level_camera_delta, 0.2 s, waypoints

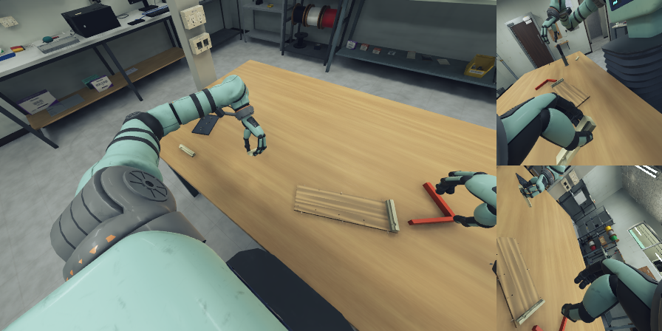R 340 323 126, 21 96 17, -1 -18 98, 38, tips 13 14 104, 18 65 105, 4 64 105. L -27 455 393, -20 92 -34, -87 0 50, 15, tips 13 -26 104, 18 -53 105, 4 -54 105. Base. Head 41 48. Camera 589, -7 81 59, 100 9 0

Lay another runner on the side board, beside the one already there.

R472495531506497491499t500500500i500500500m500500500 L552478491488473514485t502489497i500508498m500504499 B500500500 E499500
